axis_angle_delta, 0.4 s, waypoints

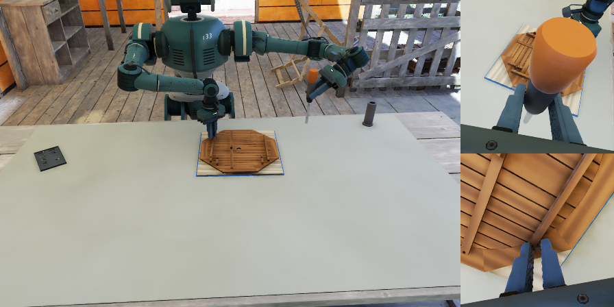R 325 67 40, 0 0 -100, 63 -78 0, 11. L 406 442 247, 13 -79 -60, -99 -17 1, 29. Base. Camera 1610 95 793, -83 3 -55, 5 100 -1

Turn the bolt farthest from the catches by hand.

right position: 0.0 0.0 0.0; rotation: 0.56 -0.47 -0.68 0.1
left position: 0.0 0.0 0.1; rotation: -0.91 -0.43 -0.01 0.1; gripper: 0.0
base: 0.0 0.0 0.0
